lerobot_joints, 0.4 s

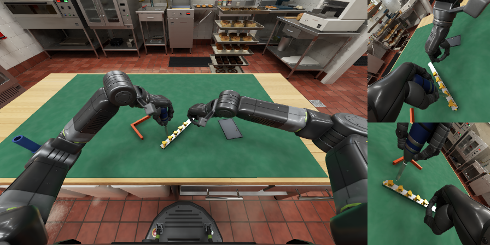R joints 81 40 -84 110 60 -54 31, 486 -52 135, 5 4 -100, 71 70 7, 0, tips 18 43 107, 19 51 108, 7 45 64, -11 43 57, -22 42 52. L joints 59 34 -42 118 60 -89 19, 449 80 207, -1 -3 -100, -72 70 -2, 23, tips 23 -26 124, 24 -64 125, 6 -64 124, -10 -43 56, -22 -42 50. Torso joints 263. Base. Head 0 46. Camera 106 0 589, 65 0 -76, 0 -100 0
{"right_j1.pos": 80.7, "right_j2.pos": 40.4, "right_j3.pos": -84.5, "right_j4.pos": 110.1, "right_j5.pos": 59.6, "right_j6.pos": -54.2, "right_j7.pos": 31.3, "right_grip.pos": 0, "right_thumb_x.pos": 17.5, "right_thumb_y.pos": 42.8, "right_thumb_z.pos": 106.6, "right_index_x.pos": 19.2, "right_index_y.pos": 51.3, "right_index_z.pos": 107.8, "right_middle_x.pos": 6.8, "right_middle_y.pos": 44.6, "right_middle_z.pos": 63.8, "right_ring_x.pos": -10.5, "right_ring_y.pos": 42.9, "right_ring_z.pos": 57.1, "right_little_x.pos": -22.2, "right_little_y.pos": 41.8, "right_little_z.pos": 51.9, "left_j1.pos": 58.8, "left_j2.pos": 33.6, "left_j3.pos": -42.3, "left_j4.pos": 118.0, "left_j5.pos": 60.4, "left_j6.pos": -88.7, "left_j7.pos": 19.4, "left_grip.pos": 24, "left_thumb_x.pos": 22.6, "left_thumb_y.pos": -26.0, "left_thumb_z.pos": 124.3, "left_index_x.pos": 24.3, "left_index_y.pos": -63.9, "left_index_z.pos": 125.1, "left_middle_x.pos": 5.9, "left_middle_y.pos": -64.0, "left_middle_z.pos": 124.2, "left_ring_x.pos": -9.7, "left_ring_y.pos": -43.2, "left_ring_z.pos": 55.7, "left_little_x.pos": -22.3, "left_little_y.pos": -42.1, "left_little_z.pos": 50.5, "t1.pos": 263.4, "forward.pos": 0.0, "left.pos": 0.0, "turn_left.pos": 0.0, "pan.pos": 0.0, "tilt.pos": 45.7}

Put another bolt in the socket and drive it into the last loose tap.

{"right_j1.pos": 72.0, "right_j2.pos": 38.0, "right_j3.pos": -76.9, "right_j4.pos": 94.1, "right_j5.pos": 95.3, "right_j6.pos": -45.2, "right_j7.pos": 12.7, "right_grip.pos": 0, "right_thumb_x.pos": 19.5, "right_thumb_y.pos": 56.8, "right_thumb_z.pos": 96.6, "right_index_x.pos": 22.2, "right_index_y.pos": 38.3, "right_index_z.pos": 98.7, "right_middle_x.pos": 6.7, "right_middle_y.pos": 44.6, "right_middle_z.pos": 64.2, "right_ring_x.pos": -10.7, "right_ring_y.pos": 43.0, "right_ring_z.pos": 57.1, "right_little_x.pos": -21.2, "right_little_y.pos": 41.9, "right_little_z.pos": 51.7, "left_j1.pos": 51.8, "left_j2.pos": 38.9, "left_j3.pos": -41.6, "left_j4.pos": 123.4, "left_j5.pos": 59.8, "left_j6.pos": -85.1, "left_j7.pos": 18.1, "left_grip.pos": 8, "left_thumb_x.pos": 20.9, "left_thumb_y.pos": -59.0, "left_thumb_z.pos": 111.3, "left_index_x.pos": 22.1, "left_index_y.pos": -50.7, "left_index_z.pos": 120.5, "left_middle_x.pos": 5.3, "left_middle_y.pos": -47.1, "left_middle_z.pos": 115.4, "left_ring_x.pos": -9.8, "left_ring_y.pos": -43.3, "left_ring_z.pos": 55.6, "left_little_x.pos": -22.1, "left_little_y.pos": -42.1, "left_little_z.pos": 50.4, "t1.pos": 263.5, "forward.pos": 0.0, "left.pos": 0.0, "turn_left.pos": 0.0, "pan.pos": 0.0, "tilt.pos": 45.7}
